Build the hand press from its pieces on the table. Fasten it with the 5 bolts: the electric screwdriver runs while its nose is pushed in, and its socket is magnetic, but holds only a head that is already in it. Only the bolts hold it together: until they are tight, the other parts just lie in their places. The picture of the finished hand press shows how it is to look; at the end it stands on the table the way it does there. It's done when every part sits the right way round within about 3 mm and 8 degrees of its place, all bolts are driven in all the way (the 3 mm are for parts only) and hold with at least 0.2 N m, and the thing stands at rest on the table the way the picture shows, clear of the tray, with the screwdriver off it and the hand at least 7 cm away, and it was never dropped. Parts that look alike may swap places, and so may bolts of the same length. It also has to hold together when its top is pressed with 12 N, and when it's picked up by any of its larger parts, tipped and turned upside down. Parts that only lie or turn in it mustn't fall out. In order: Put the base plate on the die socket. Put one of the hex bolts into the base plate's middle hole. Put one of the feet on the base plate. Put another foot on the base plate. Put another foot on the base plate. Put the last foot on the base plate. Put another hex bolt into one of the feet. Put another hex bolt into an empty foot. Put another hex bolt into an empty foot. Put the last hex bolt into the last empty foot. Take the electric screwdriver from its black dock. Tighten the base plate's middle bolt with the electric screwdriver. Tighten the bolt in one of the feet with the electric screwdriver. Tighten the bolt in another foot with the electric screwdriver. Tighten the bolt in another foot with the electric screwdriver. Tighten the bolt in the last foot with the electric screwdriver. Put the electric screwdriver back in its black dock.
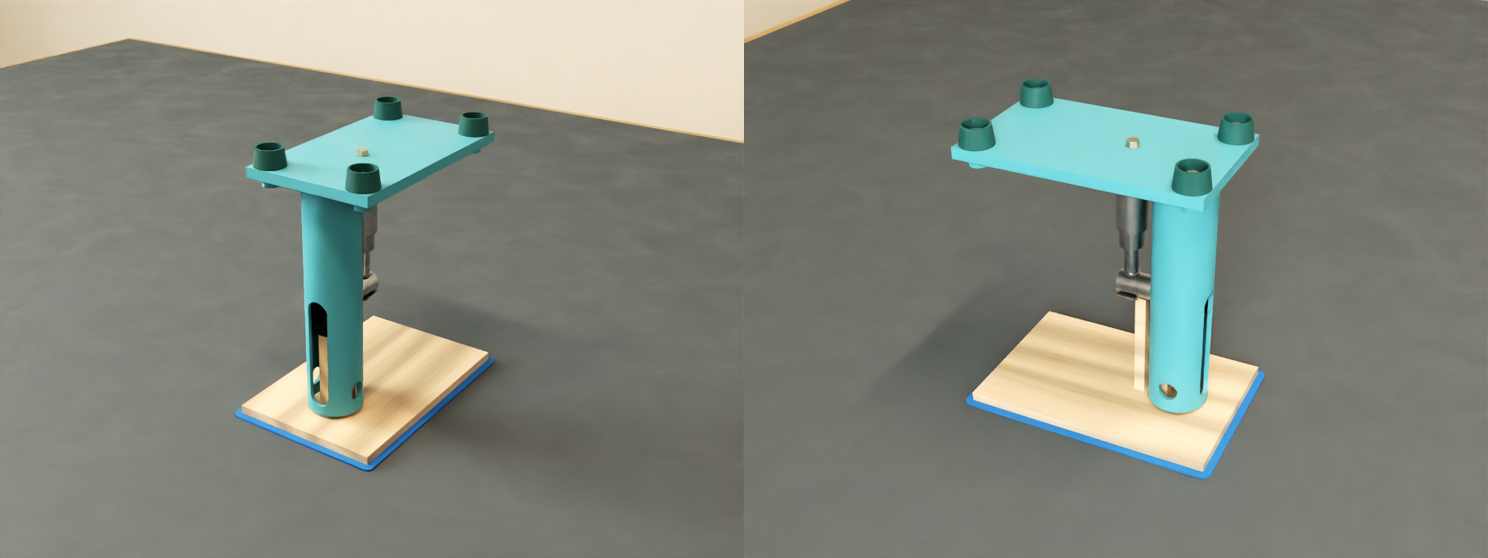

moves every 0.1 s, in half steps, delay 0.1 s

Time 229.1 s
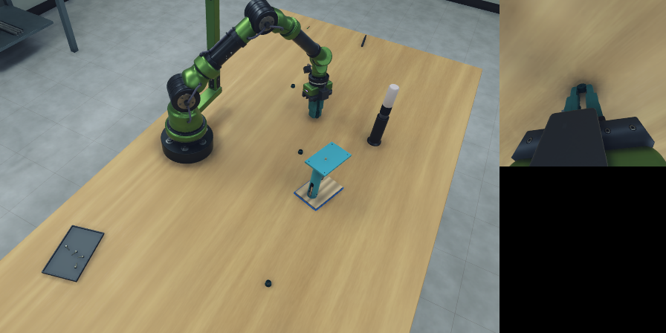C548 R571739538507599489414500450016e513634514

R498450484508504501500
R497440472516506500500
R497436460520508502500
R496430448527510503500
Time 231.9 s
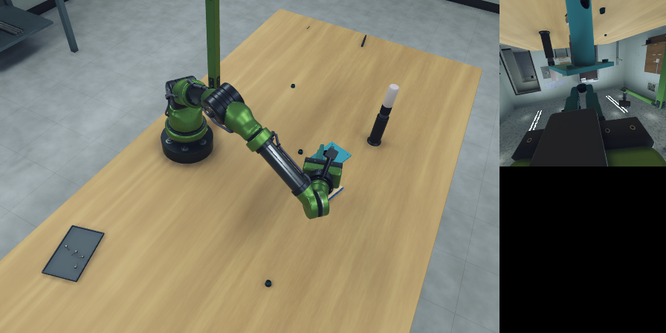C548 R561695445529510595404505529016e491652434

R496524452523508503500
R499526472512506501500
R501522490504502500500
R502512500
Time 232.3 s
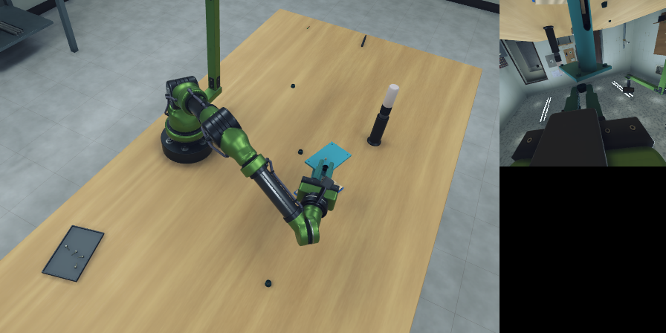C548 R561700438533500594406501533016e491662429

hold
hold
hold
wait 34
R500504500
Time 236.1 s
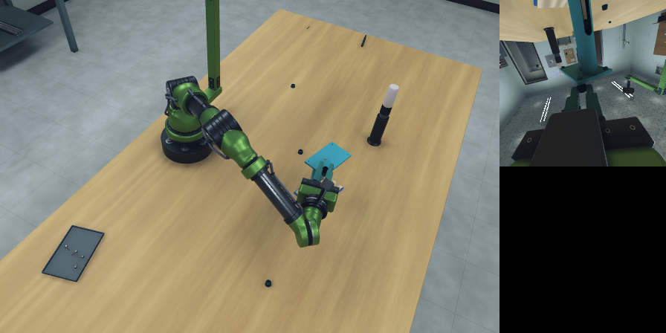C548 R561700438533500594406501533016e491662429

R500506500500500502500
R500508502
R500506502500500502500
R500506500500500502500
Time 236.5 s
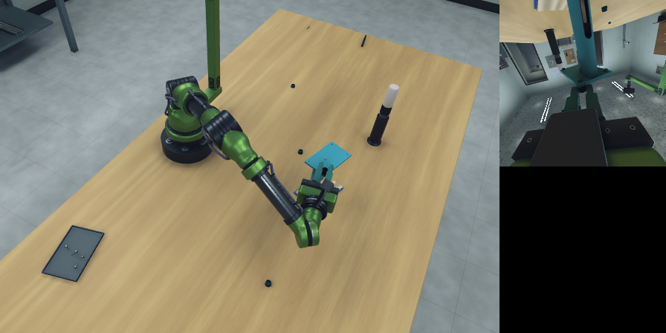C548 R561701439533501595405499533016e491662429

hold
R500500500
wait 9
R502500498
hold
